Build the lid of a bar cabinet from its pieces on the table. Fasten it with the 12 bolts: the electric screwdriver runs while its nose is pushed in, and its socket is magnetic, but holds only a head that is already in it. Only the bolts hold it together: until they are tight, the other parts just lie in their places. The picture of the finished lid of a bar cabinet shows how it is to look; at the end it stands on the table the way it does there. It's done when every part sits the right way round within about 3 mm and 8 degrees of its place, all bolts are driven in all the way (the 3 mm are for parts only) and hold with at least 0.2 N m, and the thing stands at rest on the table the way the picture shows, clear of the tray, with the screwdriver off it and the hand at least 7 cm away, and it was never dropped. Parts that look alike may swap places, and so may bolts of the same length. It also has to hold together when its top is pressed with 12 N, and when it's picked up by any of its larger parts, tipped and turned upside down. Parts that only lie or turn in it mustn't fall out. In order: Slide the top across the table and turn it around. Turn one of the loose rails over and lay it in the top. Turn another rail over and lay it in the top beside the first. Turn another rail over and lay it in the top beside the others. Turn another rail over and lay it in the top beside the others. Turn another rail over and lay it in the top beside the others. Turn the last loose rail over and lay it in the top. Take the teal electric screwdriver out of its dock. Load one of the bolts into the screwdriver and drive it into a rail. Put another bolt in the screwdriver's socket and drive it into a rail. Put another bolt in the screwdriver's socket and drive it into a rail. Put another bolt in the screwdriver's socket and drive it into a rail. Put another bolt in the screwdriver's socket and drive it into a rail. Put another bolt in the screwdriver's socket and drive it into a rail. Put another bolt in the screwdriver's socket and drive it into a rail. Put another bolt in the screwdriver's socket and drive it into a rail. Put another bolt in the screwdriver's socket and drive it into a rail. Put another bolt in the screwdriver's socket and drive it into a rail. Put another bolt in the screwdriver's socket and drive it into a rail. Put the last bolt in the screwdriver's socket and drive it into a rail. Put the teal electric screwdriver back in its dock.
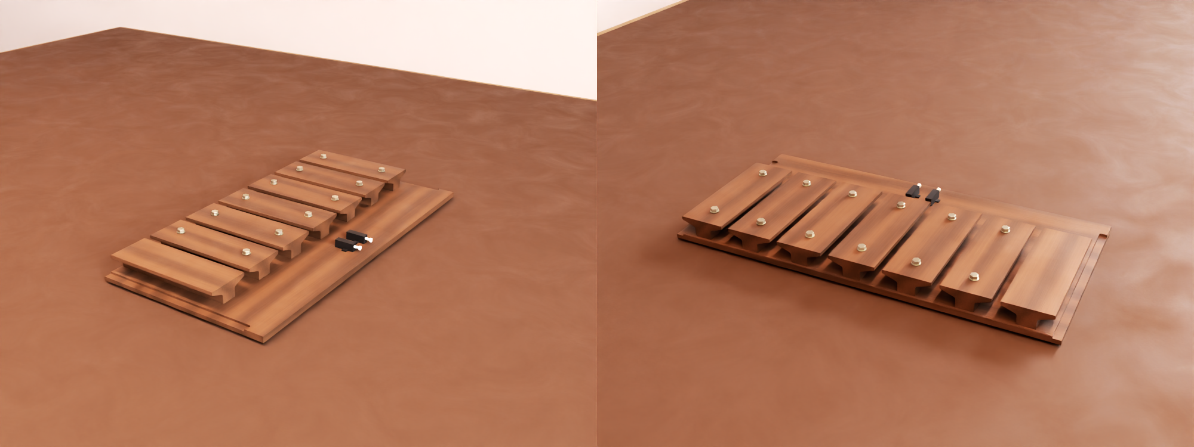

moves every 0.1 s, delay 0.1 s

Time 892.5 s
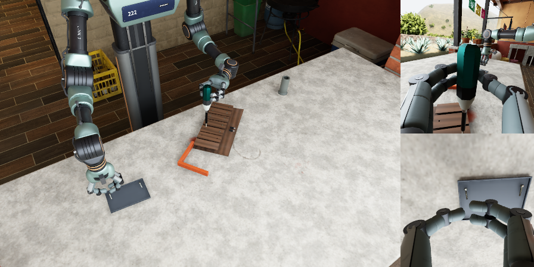C545 R418728406503600503590496543006t500488630i512511631m488511631e390660479 L506692496455495411411499545027t500523645i512479647m488478646e491678614

L497500499
L498501500
L498502501
L499504501
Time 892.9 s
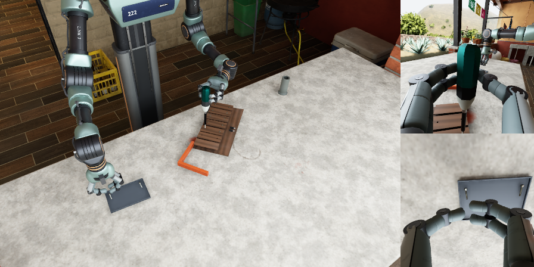C545 R418728406503600503590496543006t500488630i512511631m488511631e390660479 L505693496455495411411499545027t500523645i512479647m488478646e490678613

L500504502
L500504502
L500504502
L500504501
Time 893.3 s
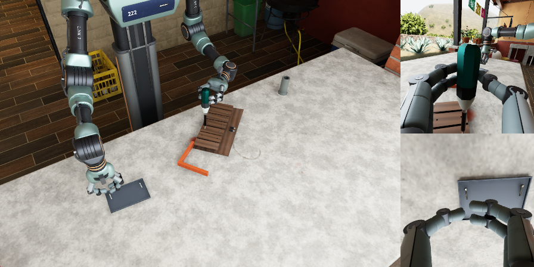C545 R418728406503600503590496543006t500488630i512511631m488511631e390660479 L505695496455495411411499545027t500523645i512479647m488478646e490678613

L500504501
L500504501
L500505501
hold
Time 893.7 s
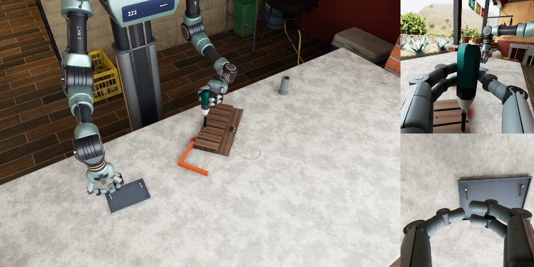C545 R418728406503600503590496543006t500488630i512511631m488511631e390660479 L506698496455495411411499545027t500523645i512479647m488478646e491678612

L500498501
hold
hold
hold
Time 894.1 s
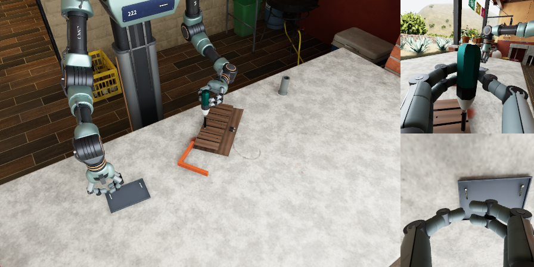C545 R418728406503600503590496543006t500488630i512511631m488511631e390660479 L506698496455495411411498545027t500523645i512479647m488478646e491678612

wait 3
L500499501
L500501501
L499504501
L499506502
hold
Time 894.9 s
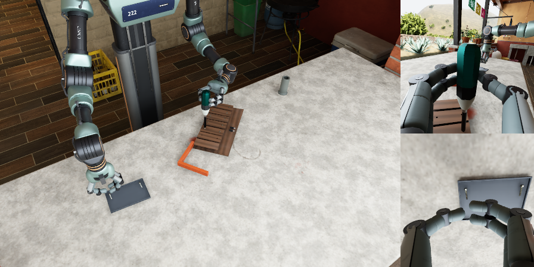C545 R418728406503600503590496543006t500488630i512511631m488511631e390660479 L505698496455495411411499545027t500523645i512479647m488478646e491678611

L501504501
hold
L501504501
hold
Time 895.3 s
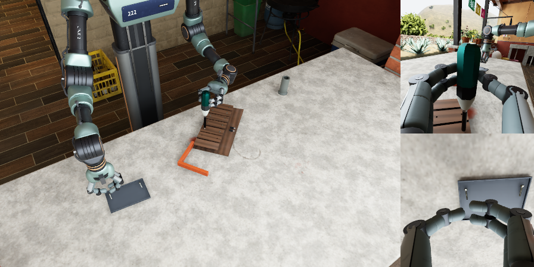C545 R418728406503600503590496543006t500488630i512511631m488511631e390660479 L506699496455494411411499545027t500523645i512479647m488479646e491678611

L500504502
L500504502
L500504503
L500504503
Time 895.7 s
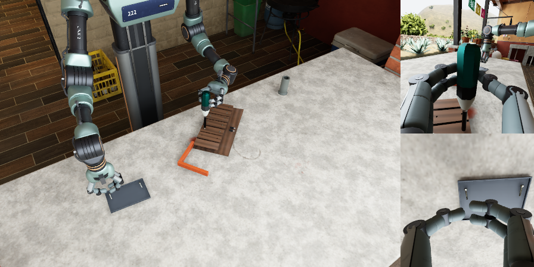C545 R418728406503600503590496543006t500488630i512511631m488511631e390660479 L506699496455494411411499545027t500523645i512479647m488479646e491678611

L499504502
hold
L499505501
hold
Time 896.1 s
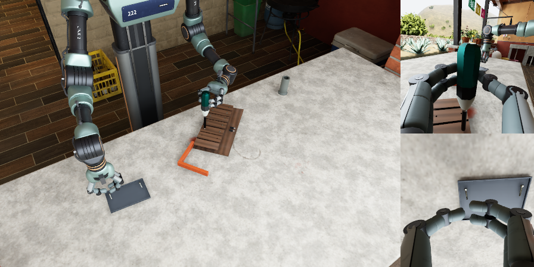C545 R418728406503600503590496543006t500488630i512511631m488511631e390660479 L505699496455494411411499545027t500523645i512479647m488478646e491678611

hold
L500504501
hold
L501504501
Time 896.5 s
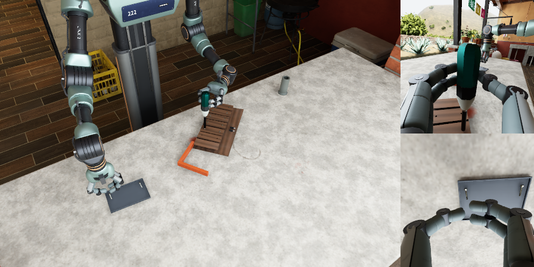C545 R418728406503600503590496543006t500488630i512511631m488511631e390660479 L505700496455494411411499545027t500523645i512479647m488478646e491678611

L501505501
L501505502
hold
L500504503501500499500
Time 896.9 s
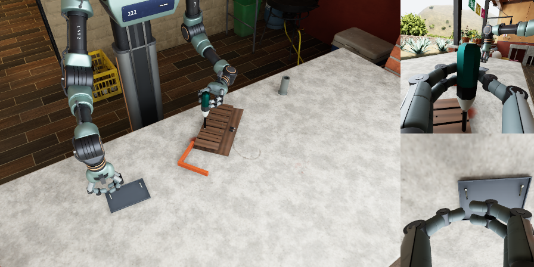C545 R418728406503600503590496543006t500488630i512511631m488511631e390660479 L506700495455494411411499545027t500523645i512479647m488479646e491678611

hold
L500505502
L500505502
hold
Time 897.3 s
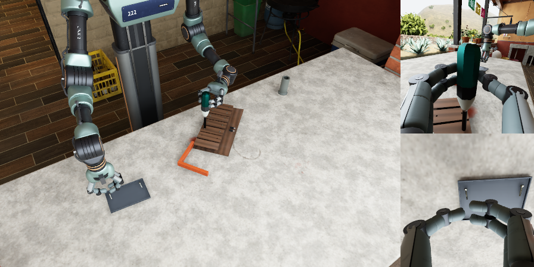C545 R418728406503600503590496543006t500488630i512511631m488511631e390660479 L506700495455494411411499545027t500523645i512479647m488479646e491678611

hold
L500505502
hold
hold
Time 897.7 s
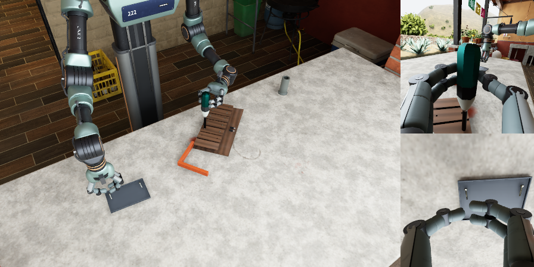C545 R418728406503600503590496543006t500488630i512511631m488511631e390660479 L505700495455494411411499545027t500523645i512479647m488479646e491678611

L500505502
hold
hold
L500505502
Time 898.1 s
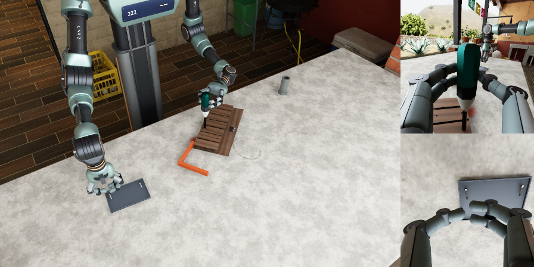C545 R418728406503600503590496543006t500488630i512511631m488511631e390660479 L505700495455494411411499545027t500523645i512479647m488479646e491678611

hold
hold
L500505502
hold
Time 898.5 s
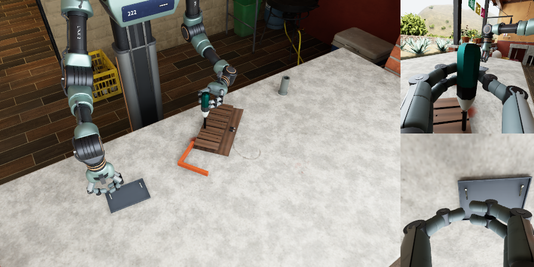C545 R418728406503600503590496543006t500488630i512511631m488511631e390660479 L505700495455494411411499545027t500523645i512479647m488479646e491678611

hold
L500505503
hold
L500505502
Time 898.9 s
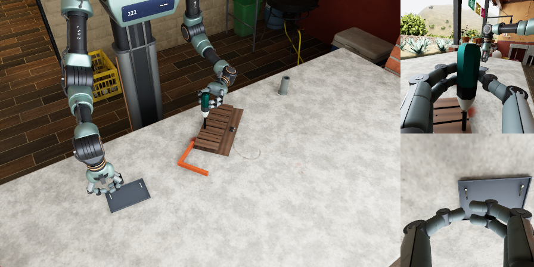C545 R418728406503600503590496543006t500488630i512511631m488511631e390660479 L505701496455494411411499545027t500523645i512479647m488479646e491678611

hold
L500505502
hold
hold
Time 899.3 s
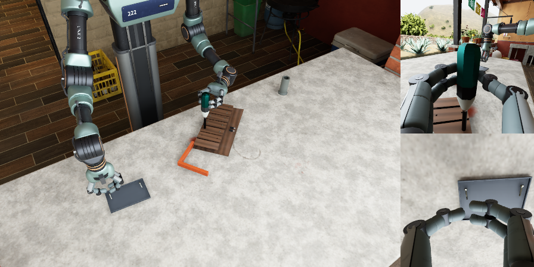C545 R418728406503600503590496543006t500488630i512511631m488511631e390660479 L505701495455494411411499545027t500523645i512479647m488479646e491678610

L500505502
hold
L500505502
hold
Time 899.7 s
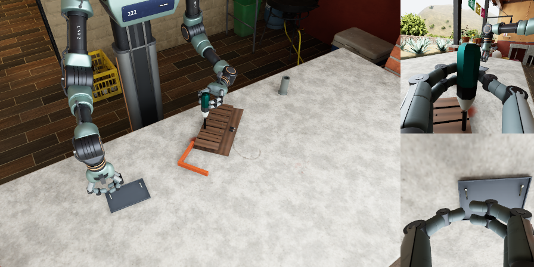C545 R418728406503600503590496543006t500488630i512511631m488511631e390660479 L505701495455494411411499545027t500523645i512479646m488479646e491678610

L500505503t500471487i500521493
Lt500471486i500521492
Lt500472487i500522491
Li500523491
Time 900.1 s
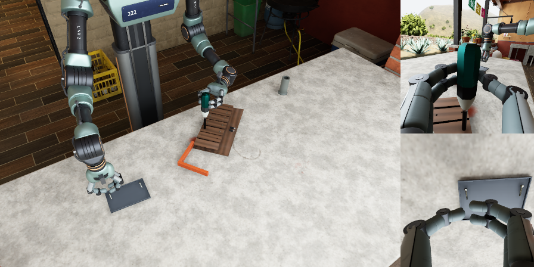C545 R418728406503600503590496543006t500488630i512511631m488511631e390660479 L505701496455494411411499545027t500523645i512479647m488479646e491678610

L500506502t500473488
hold
L500505502
hold
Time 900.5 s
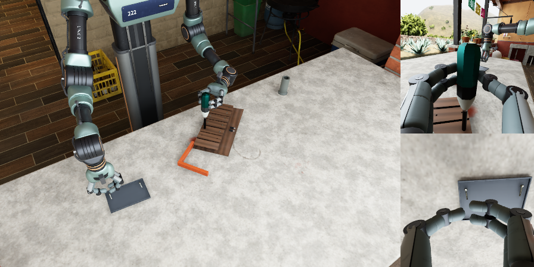C545 R418728406503600503590496543006t500488630i512511631m488511631e390660479 L505701495455494411411499545027t500523645i512479647m488478646e491678610

hold
hold
hold
hold
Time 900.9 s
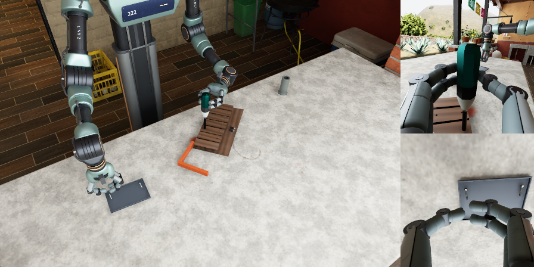C545 R418728406503600503590496543006t500488630i512511631m488511631e390660479 L505701495455494411411499545027t500523645i512479647m488479646e491678610

hold
hold
hold
hold
hold
hold
hold
hold
hold
hold
hold
hold
hold
Lm500521492
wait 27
R501500502t500492500i500508500m500508500
R502500503t500495500i500505500m500505500
R504502506t500492500i500508500m500508500
R507505509500500499500t500488500i500513500m500513500
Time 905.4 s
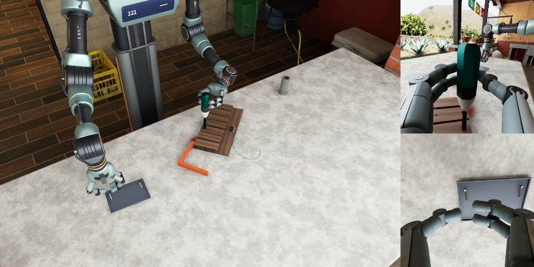C545 R418729407503600503590496543016t500483630i512516631m488516631e390661479 L505701495455494411411499545027t500523645i512479647m488479646e491678610

R509508512t500482504i500520506m500520506
R511510513499500499500t500481509i500517508m500517508
R510512512499500499500t500488508i500512507
R507512509i500507504m500507504
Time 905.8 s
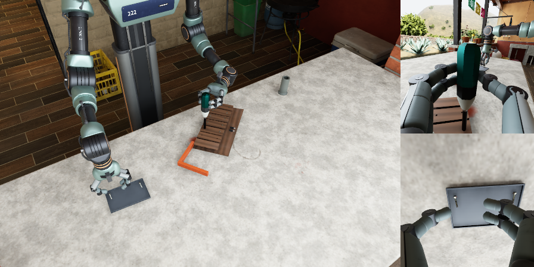C545 R422733411504600502590496543053t500464636i512534637m488534637e391663483 L505701495455494411411499545027t500523645i512479647m488479646e491678610

R503510506m500504502
R501507503i500502501
R500505501m500501501
R500505500
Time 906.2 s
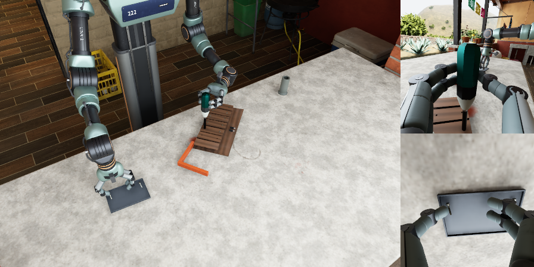C545 R423737413504600502590495543060t500462639i512539640m488539640e391665485 L505701495455494411411499545027t500523645i512479647m488479646e491678610

R501504500500501500500t500498500
R504502501500502500500
R505501501500505500500
R506501501500509500500
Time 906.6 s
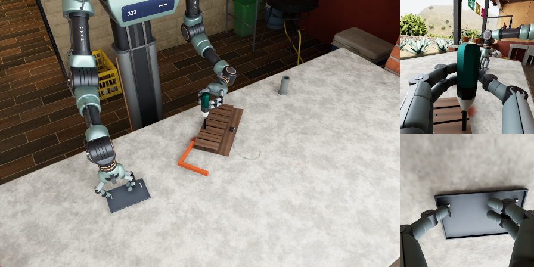C545 R424738413504600502591495540063t500459639i512539640m488539640e393665485 L505701495455494411411499545027t500523645i512479647m488479646e491678610

R506501500500511500500
R507501500500512499500
R506501500501512499500
R506501500501512499500t500502501
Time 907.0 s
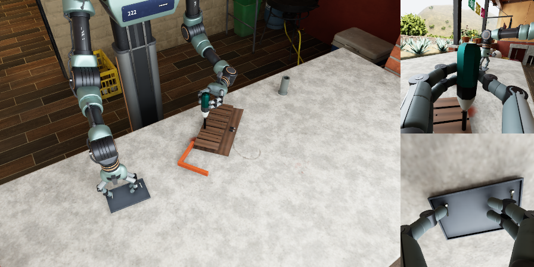C545 R427738412505600501597495525064t500459639i512539640m488539640e395664484 L505701496455494411411499545027t500523645i512479647m488479646e491678610

R504499500500510500500
R502496499500507500500t500503500i500499499m500499499
R501494499t500505494i500495493m500495493
R500493500500502499500t500505492i500494492m500494492
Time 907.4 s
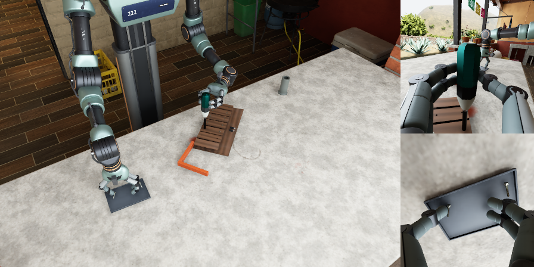C545 R428737412505600501599495515061t500461639i512538639m488538640e395664484 L505701495455494411411499545027t500523645i512479647m488479646e491678610

R499491501500505500500t500510491i500489492m500489492 L500505503
R497489500500512501500t500508495i500489496m500489496
R495487497499523502500t500506497i500489498m500489498
R491489496499533502500t500504499i500488499m500488499
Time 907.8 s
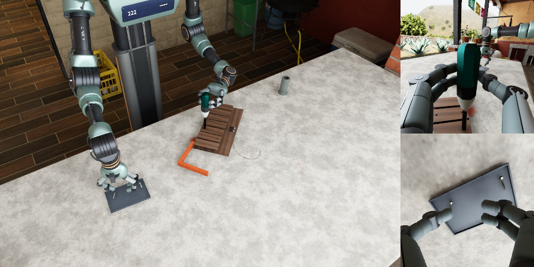C545 R427733411504600500600496497037t500471629i512525631m488525631e394664484 L505701496455494411411499545027t500523645i512479647m488479646e491678610

R488491495498539502500t500503500i500488500m500488500
R487493495497542502500t500504501i500489500m500489500
R487496496497538501500t500510501i500495500m500495500
R489498496498532500500t500512500i500496500m500496500
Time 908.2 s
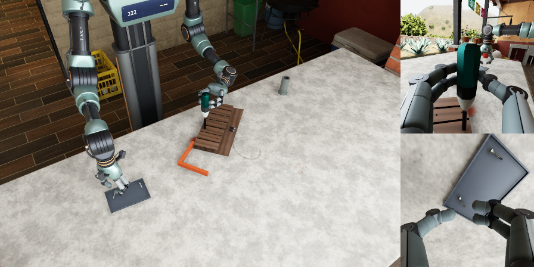C545 R422731409500600495586497450022t500475630i512514631m488514631e392665485 L505701496455494411411499545027t500523645i512479647m488479646e491678610

R491499497498523500500t500511500
R494498497499513501500t500500498i500496499m500496499
R497499499499506501500t500503496i500493497m500493497
R499499500t500508493i500490494m500490494
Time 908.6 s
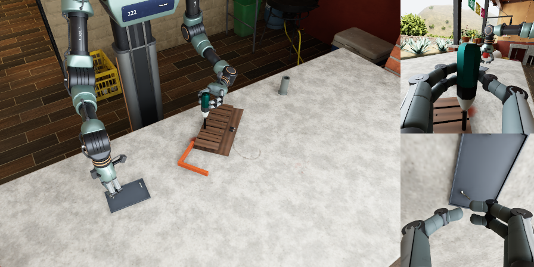C545 R418730407498600493568496427009t500484628i512510630m488510630e389665485 L505701496455494411411499545027t500523645i512479647m488479646e491678610

Rt500509495i500492496
R500499500500500500500t500506498i500496498m500496498
Rt500497505i500508504m500508504
hold
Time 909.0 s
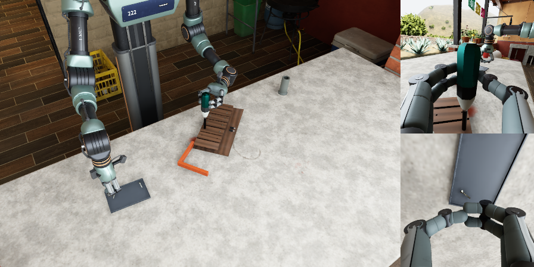C545 R418730407498600493568496427000t500492625i512504627m488504627e389665485 L505701496455494411411499545027t500523645i512479647m488479646e491678610

Ri500507504m500507504
hold
hold
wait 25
R501501501500501500500 L500502502
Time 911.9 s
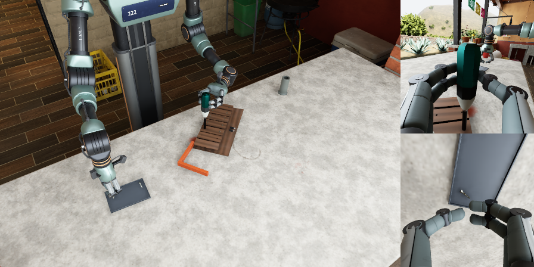C545 R418730407498600493568496427006t500488629i512511631m488511631e389665485 L505701496455494411411499545027t500523645i512479647m488479646e491678610

R501505500499504500500 L501499502
R501511500499508500500 L502498499504500501500
R501515500498512500500 L502497495507500502500
R501517501498510500500 L504498488511500503500
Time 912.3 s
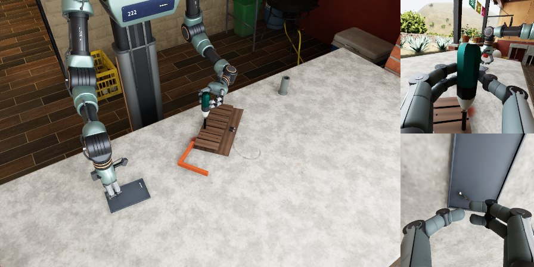C545 R419735407497600492560495420006t500488629i512511631m488511631e391665485 L506700494455498411411496545027t500523645i512479647m488478646e491678610

R501516501499506500500 L506499484514500504500
R500512501 L508499480517500505500
R501508500 L509500479518500506500
L509501479517500506500
